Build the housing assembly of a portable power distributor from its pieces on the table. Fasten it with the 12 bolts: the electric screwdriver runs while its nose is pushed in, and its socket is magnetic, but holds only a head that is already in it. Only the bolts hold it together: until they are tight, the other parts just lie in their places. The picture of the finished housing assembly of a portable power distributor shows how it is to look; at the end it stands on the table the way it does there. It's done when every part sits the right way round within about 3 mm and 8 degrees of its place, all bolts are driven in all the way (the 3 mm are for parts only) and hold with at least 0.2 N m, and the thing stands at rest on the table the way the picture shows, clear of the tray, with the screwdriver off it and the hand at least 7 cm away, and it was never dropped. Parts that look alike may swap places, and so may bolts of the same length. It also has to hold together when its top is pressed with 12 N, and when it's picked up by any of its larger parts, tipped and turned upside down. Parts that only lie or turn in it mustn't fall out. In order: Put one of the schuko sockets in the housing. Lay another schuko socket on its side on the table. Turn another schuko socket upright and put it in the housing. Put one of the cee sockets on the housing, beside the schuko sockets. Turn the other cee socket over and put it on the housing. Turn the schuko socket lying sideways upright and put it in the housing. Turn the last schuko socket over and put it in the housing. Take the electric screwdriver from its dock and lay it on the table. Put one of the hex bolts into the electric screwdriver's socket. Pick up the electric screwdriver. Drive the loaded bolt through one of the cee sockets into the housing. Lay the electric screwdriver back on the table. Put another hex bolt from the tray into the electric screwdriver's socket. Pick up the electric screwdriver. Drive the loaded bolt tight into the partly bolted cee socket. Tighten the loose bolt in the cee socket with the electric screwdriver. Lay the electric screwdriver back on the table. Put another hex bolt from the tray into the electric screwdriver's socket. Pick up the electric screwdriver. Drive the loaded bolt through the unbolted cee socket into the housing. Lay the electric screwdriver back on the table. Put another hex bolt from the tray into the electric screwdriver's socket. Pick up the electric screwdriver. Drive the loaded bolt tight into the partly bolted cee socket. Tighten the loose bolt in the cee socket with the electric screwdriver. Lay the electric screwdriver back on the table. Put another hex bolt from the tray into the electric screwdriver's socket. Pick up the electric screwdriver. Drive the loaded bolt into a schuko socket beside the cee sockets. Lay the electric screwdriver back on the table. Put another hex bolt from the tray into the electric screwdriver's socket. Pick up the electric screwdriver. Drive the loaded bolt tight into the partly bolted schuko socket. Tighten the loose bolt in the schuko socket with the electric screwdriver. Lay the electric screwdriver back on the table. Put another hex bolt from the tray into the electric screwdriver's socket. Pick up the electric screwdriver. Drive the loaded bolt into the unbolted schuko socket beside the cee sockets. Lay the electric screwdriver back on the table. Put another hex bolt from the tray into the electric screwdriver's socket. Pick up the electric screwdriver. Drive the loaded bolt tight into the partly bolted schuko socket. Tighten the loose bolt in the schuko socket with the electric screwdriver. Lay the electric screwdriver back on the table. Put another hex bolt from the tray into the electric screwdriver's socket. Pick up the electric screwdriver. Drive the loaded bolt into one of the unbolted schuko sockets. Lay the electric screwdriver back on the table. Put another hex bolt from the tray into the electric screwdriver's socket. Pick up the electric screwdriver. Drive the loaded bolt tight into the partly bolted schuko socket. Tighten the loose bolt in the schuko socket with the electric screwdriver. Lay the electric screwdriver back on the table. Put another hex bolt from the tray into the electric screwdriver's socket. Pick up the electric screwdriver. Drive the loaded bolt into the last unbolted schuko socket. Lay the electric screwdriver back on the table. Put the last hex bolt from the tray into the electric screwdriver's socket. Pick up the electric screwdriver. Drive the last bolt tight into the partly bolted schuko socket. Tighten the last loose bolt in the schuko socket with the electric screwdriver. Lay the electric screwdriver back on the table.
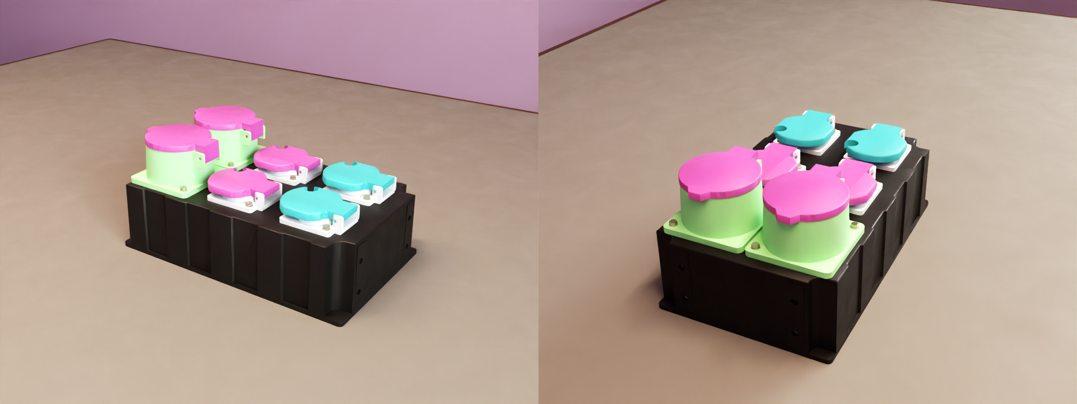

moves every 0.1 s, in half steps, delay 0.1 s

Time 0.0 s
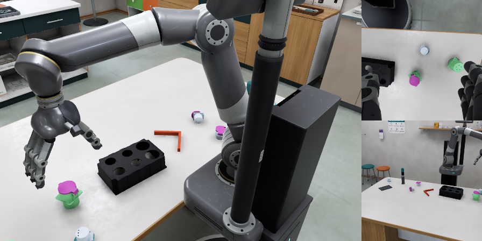C535 R423640404500600500430500429152t500408676i530590678m500590678r470590678e517561434

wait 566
Ri500506497r500506497
Ri500517492r500517492
Ri500522488r500522488
Ri500522487r500522487
Ri500517488r500517488
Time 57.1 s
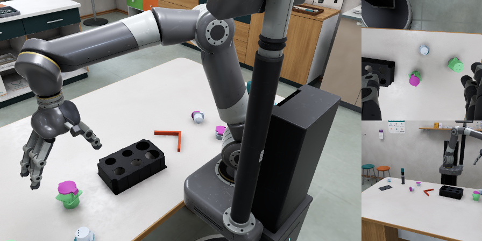C535 R423640404500600500430500429152t500408676i530608669m500590678r470608669e517561434

Ri500513490r500513490
hold
hold
hold
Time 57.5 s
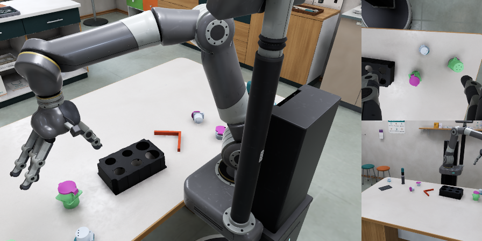C535 R423640404500600500430500429152t500407676i530622659m500590678r470622659e517561434

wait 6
R502500501t500503500m500497500
R502502510500506500500t500512500m500489500
R503506521500516500500m500489500
R511514540500530500500t500510499m500490499
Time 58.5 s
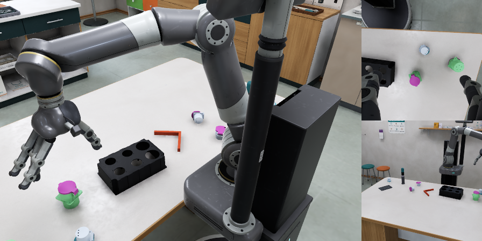C535 R424641405500600500427500431144t500415677i530624658m500582679r470624658e518561435

R518520559500542500500t500508499m500490499
R524524577500554500500t500507500m500489500
R528528588500562500500t500507500m500488500
R531532591500566500500t500507500m500488500
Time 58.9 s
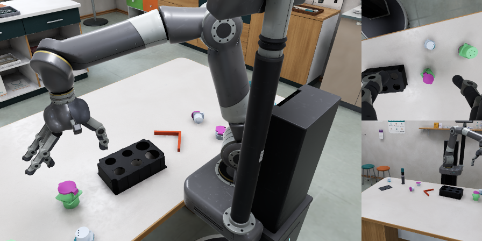C535 R427645417500600500410500456124t500424676i530624658m500571678r470624658e522559436

R532530592500568500500t500507500m500488500
R539528593500568500500t500507499m500488500
R546528591500568500500t500508499m500488500
R548528589500568500500t500509500m500495500
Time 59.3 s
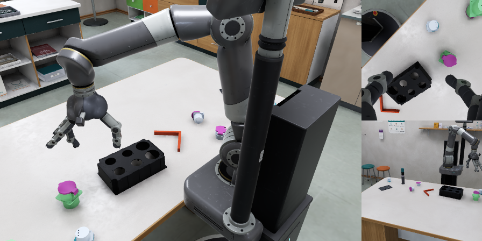C535 R436652440500600499401500513098t500433676i530624658m500554678r470624658e532557437

R546528588501568498500t500509500m500496500
R550528589501568498500t500510500m500498500
R555528590501566498500t500510500
R559528588500566500500t500499500m500497500
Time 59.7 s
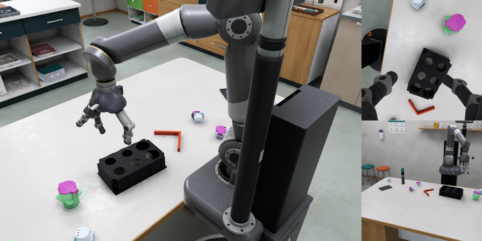C535 R445658457500600499417500556085t500441676i530624658m500550678r470624658e536557437

R557526584502568501500t500503500i500499501m500490499r500499501
R560526581503568500500t500508500i500495504m500483498r500495504
R561530580501568498500t500514499i500491507m500479497r500491507
R562534578501568498500t500503500i500502498m500508501r500502498
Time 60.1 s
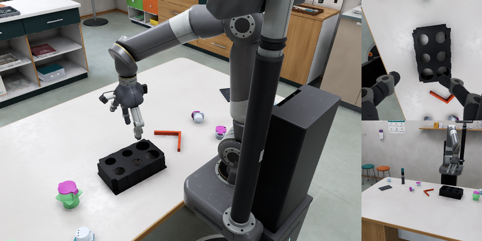C535 R458664476499600500457500590070t500446676i530622659m500540677r470622659e540556437

R565534575501566498500i500506495r500506495
R567534572501566498500
R570534572501568498500
R572532573502568501500
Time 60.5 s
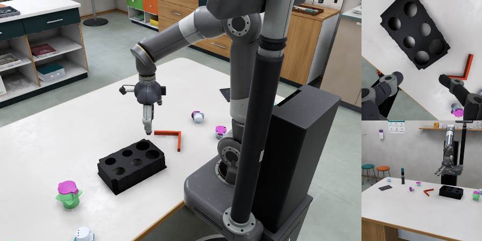C535 R472672493500600499508501600072t500451676i530624657m500546678r470624657e541556439

R573530572502566501500
R574530567501568498500
R575530563501568498500
R576532561501566498500
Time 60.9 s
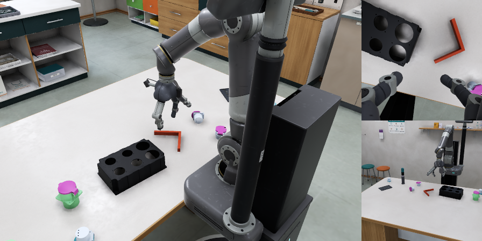C535 R490680510500600499562501578075t500450676i530625657m500548678r470625657e539557445

R578532560501566498500
R577534557501568498500
R578532553503568500500
R581532550503568500500
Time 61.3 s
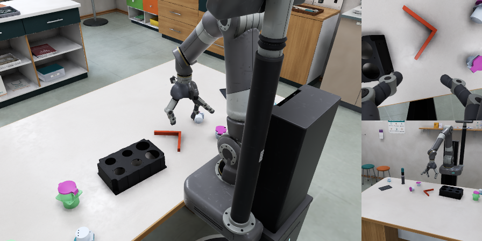C535 R507687523500600499593501536075t500450676i530625657m500548678r470625657e537558452

R584532547501568498500
R584530547501570498500
R585528545501572498500
R587530542501572498500
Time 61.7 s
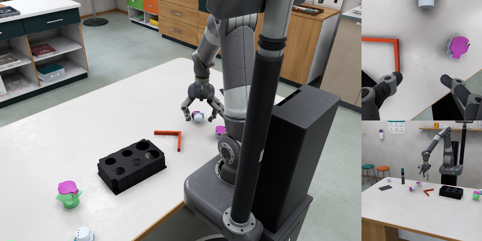C535 R524693533499600499600500490075t500450676i530625657m500548678r470625657e535560459

R586532541501570498500
R576532537501562498500
R561528533501552498500
R540520523501534498500
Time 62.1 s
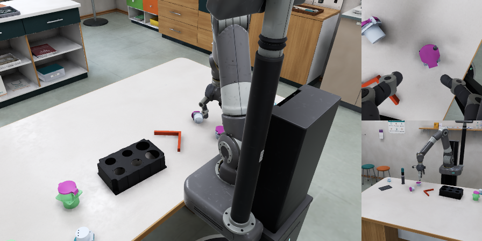C535 R542700542499600499581500441075t500450676i530625657m500548678r470625657e533564470

R524512512501520498500
R510506503
hold
hold
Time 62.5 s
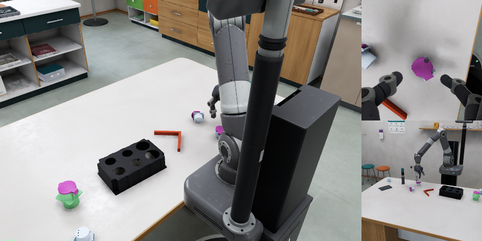C535 R548703545500600499568500427075t500450676i530625657m500548678r470625657e533566475

hold
hold
hold
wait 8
R503508500500502500500
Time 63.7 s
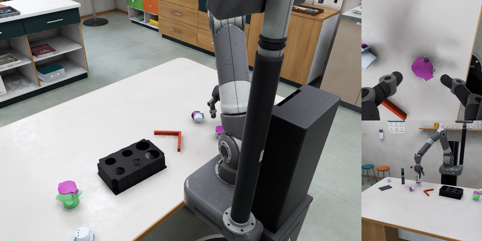C535 R548703545500600500569500427075t500450676i530625657m500548678r470625657e533566475

R506518500
R506534500
R504546498502502501500
R501546498
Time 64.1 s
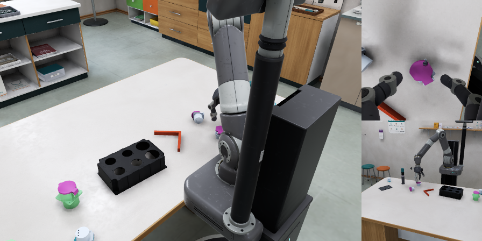C535 R549709545500600499568500427075t500450676i530625657m500548678r470625657e532568478

R500540500
R500528500
R500514500
R500504500
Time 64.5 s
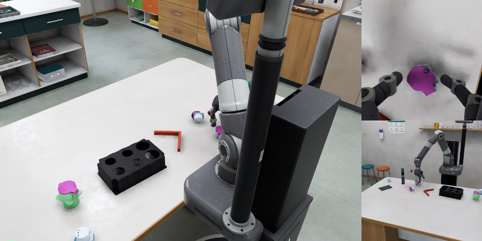C535 R549717545499600500567500426075t500450676i530625657m500548678r470625657e531571484

hold
hold
Rt500504500m500496500
Rt500512500m500488500
Rt500512500m500488500
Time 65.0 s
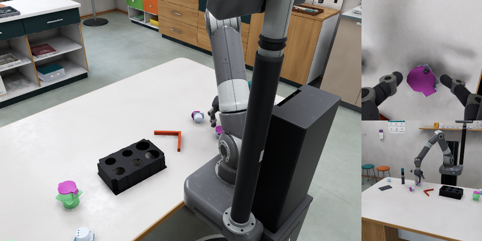C535 R549717545499600500567501426071t500451676i530625657m500546678r470625657e531571484

Rt500512500m500488500
Rt500502499m500497499
Rt500504499i500498502m500493498r500498502
Ri500495504m500491498r500495504
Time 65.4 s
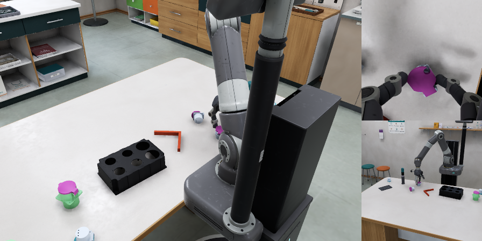C535 R549717545500600500567500426054t500460676i530625657m500537678r470625657e531571484

Rt500508499i500493506m500489498r500493506
Ri500494505m500488498r500494505
R500500500t500509498i500492506m500487497r500492506
Rt500510498m500486497
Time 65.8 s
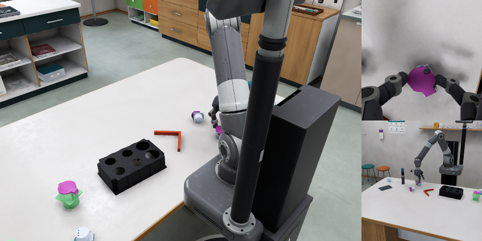C535 R549717545500600500568500426051t500461676i530618663m500535678r470618663e531571484

Rt500511498i500494504m500484497r500494504
Ri500494504m500483496r500494504
Rt500512498i500493505m500482496r500493505
Rt500513497i500493504m500481495r500493504
